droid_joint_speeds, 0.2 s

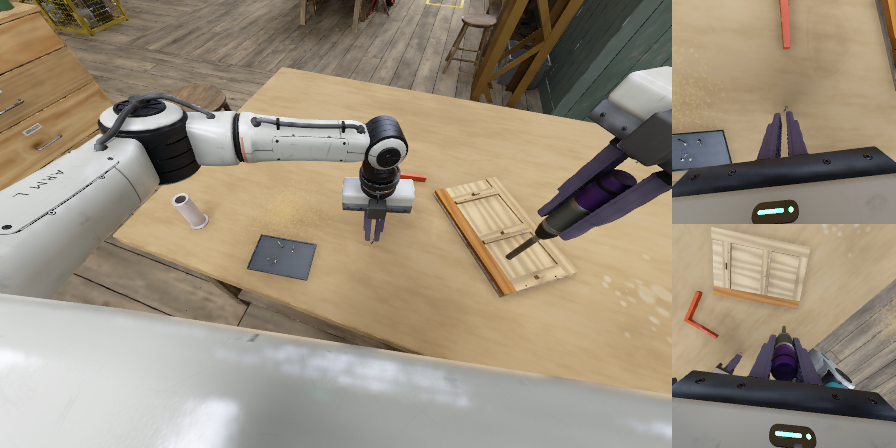R joints 92 63 -69 120 -77 109 124, 370 -274 266, 0 1 -100, -91 -42 -1, 29. L joints 79 8 -94 82 81 -79 -103, 443 -35 47, -1 -6 -100, 3 -100 6, 10. Torso joints 345. Base. Camera 140 10 541, 54 8 -84, 14 -99 0

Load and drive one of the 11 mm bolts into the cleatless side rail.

[-0.05, -0.03, -0.04, 0.06, -0.08, -0.04, 0.06, 1.00, 0.03, -0.08, -0.08, 0.00, -0.03, -0.03, -1.25, 0.92, 0.000, 0.000, 0.000, 0.00]
